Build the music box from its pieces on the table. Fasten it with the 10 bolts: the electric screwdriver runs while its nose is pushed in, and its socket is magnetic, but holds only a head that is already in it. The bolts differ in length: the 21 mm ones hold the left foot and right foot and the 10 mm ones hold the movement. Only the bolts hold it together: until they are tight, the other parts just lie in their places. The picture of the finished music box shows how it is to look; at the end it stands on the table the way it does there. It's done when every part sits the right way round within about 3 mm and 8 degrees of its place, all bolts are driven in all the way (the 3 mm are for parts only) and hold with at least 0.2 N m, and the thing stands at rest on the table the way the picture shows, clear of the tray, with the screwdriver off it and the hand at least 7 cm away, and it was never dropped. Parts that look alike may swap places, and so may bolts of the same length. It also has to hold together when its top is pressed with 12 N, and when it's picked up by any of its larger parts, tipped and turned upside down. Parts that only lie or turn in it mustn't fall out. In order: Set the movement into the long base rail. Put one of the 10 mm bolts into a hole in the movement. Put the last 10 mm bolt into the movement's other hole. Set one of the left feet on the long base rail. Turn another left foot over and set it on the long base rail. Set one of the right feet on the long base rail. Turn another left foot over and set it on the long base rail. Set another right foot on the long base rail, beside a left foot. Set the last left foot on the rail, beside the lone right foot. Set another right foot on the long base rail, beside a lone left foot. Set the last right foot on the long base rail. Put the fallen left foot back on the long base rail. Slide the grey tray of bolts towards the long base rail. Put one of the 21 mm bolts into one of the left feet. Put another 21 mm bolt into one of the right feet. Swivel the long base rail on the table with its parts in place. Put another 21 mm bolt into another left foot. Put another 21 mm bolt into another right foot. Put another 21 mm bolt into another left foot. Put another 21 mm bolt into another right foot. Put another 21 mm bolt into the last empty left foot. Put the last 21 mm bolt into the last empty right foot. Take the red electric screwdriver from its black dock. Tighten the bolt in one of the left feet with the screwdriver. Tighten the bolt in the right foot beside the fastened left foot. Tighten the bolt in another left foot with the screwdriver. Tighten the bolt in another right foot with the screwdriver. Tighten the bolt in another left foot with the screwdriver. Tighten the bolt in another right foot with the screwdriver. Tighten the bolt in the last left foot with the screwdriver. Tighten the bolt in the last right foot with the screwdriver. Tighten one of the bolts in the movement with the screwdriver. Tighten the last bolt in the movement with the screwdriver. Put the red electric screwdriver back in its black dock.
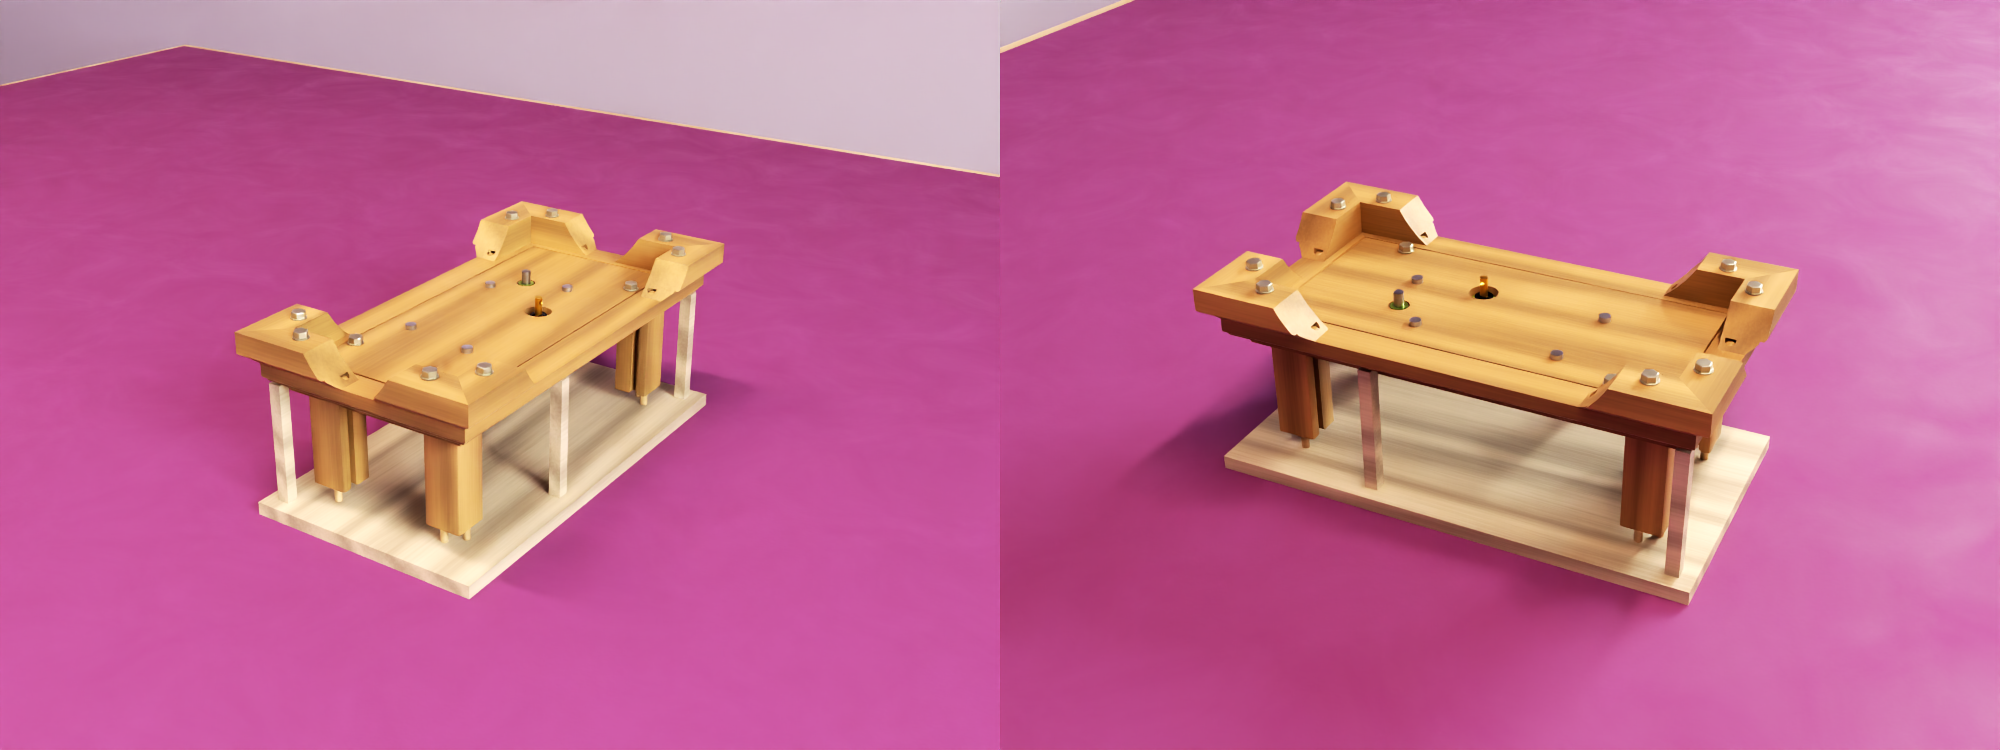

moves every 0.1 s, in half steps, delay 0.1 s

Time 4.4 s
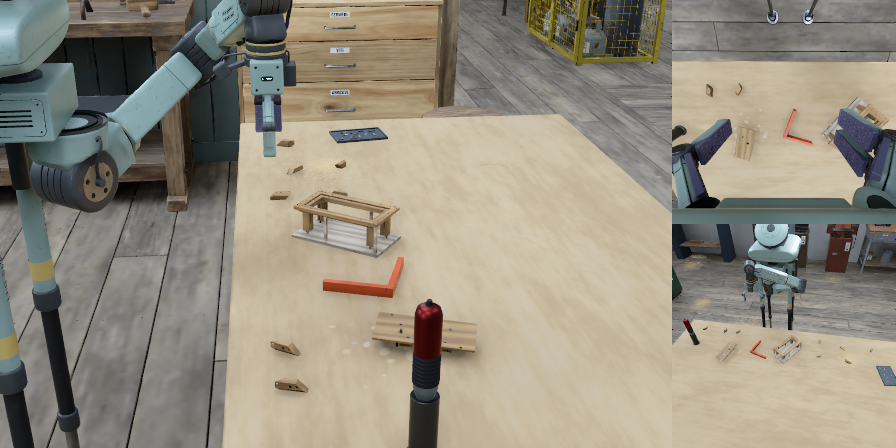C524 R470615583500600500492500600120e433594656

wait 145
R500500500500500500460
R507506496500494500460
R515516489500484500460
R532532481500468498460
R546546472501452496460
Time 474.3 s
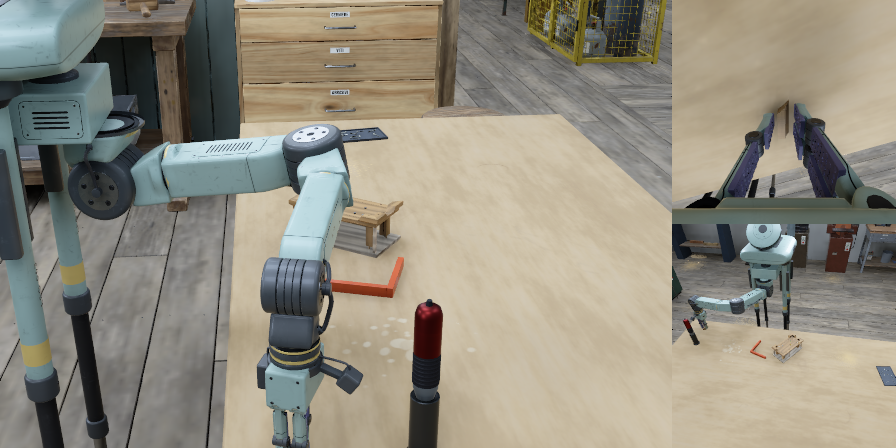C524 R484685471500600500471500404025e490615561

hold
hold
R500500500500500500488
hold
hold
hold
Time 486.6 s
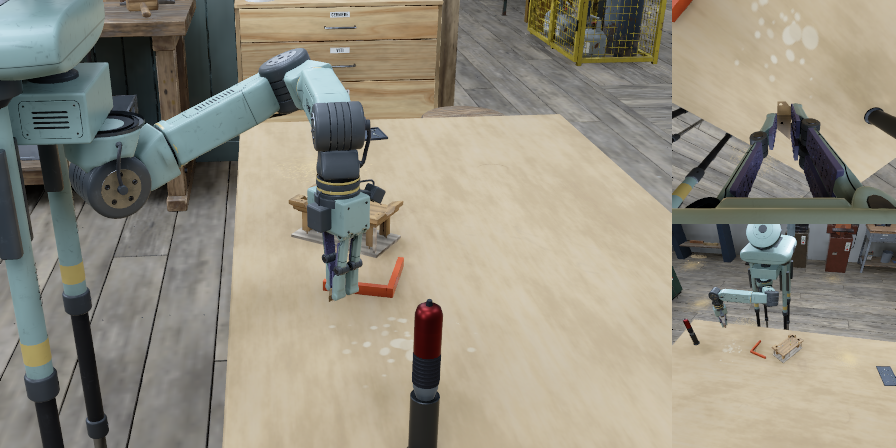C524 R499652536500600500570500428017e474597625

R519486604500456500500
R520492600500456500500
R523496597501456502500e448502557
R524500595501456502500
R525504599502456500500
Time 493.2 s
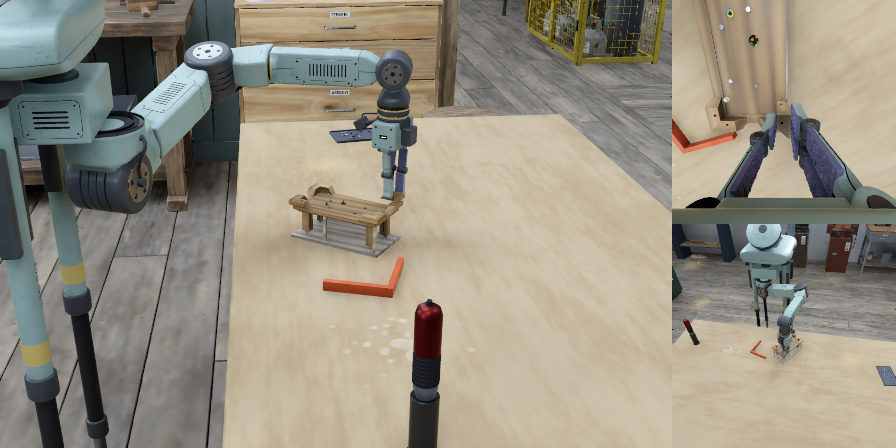C524 R526663653500600500551500586016e436604660

R490512506494500499500
R495518505
R498524501
R501526496
R501526494
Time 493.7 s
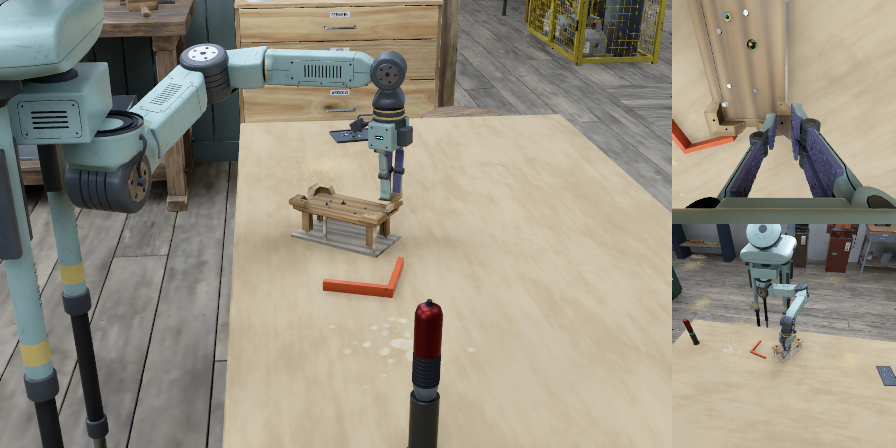C524 R525666654501600497551502586017e435606661

R503516495
hold
hold
hold
R499506498
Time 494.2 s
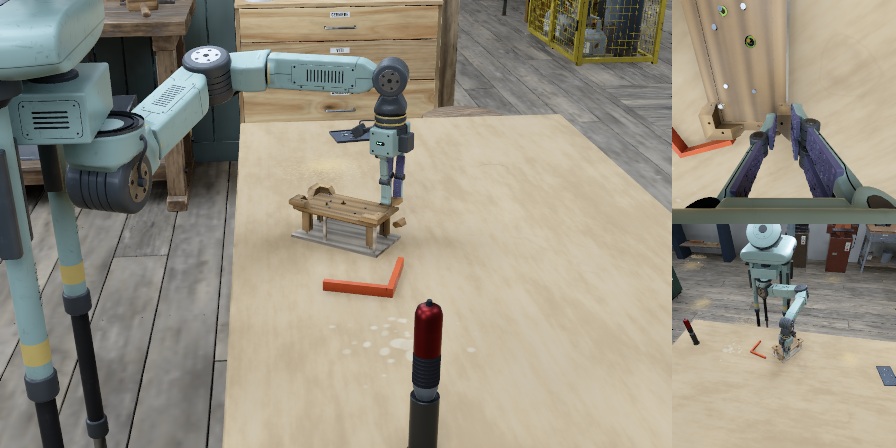C524 R526667654500600498552502586017e435606661

hold
hold
hold
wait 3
R500506500
hold
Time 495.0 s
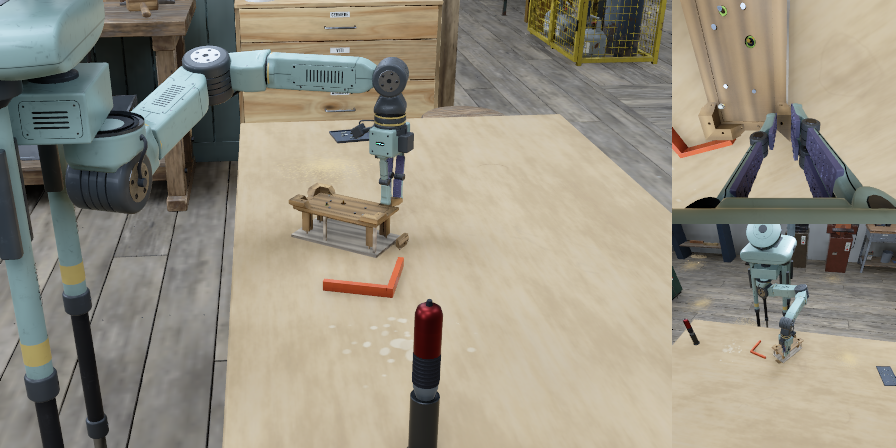C524 R526667654501600498552502586016e435606661

R502506499
hold
R503506497
R501506496
R499506496
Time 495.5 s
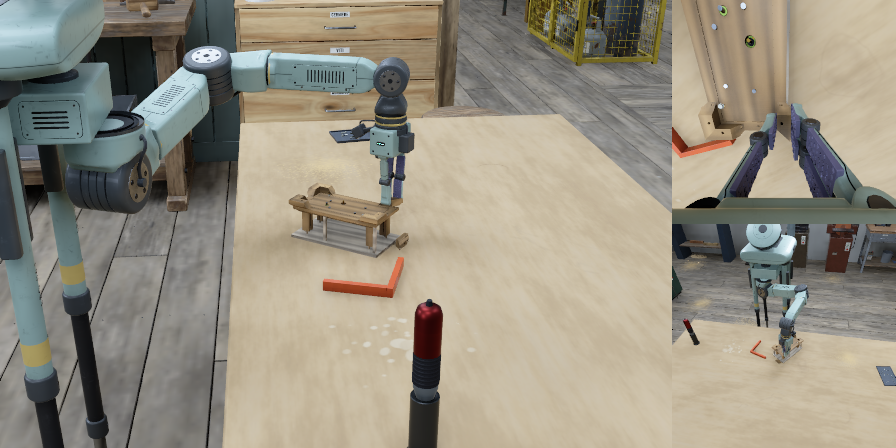C524 R526667654500600498551502586017e435606661

hold
R499506498
R500506498498500500500
hold
R502506499
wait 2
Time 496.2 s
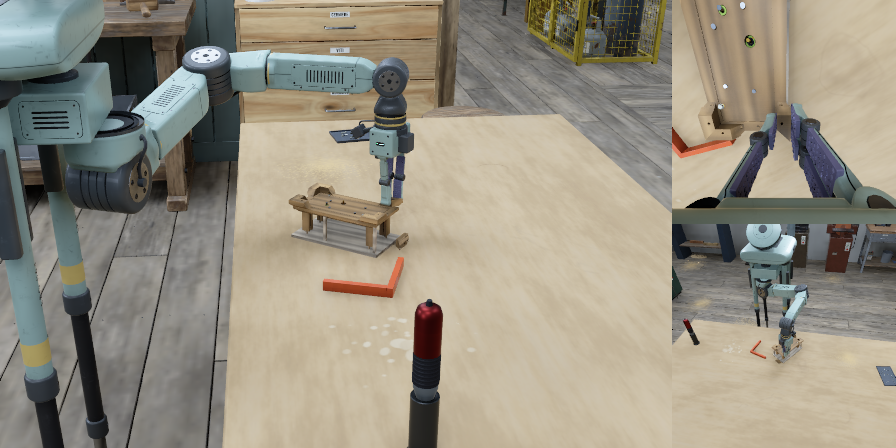C524 R526667653500600498552502586017e435606661

hold
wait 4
R500504498
R500498500
R498492501
R498486501
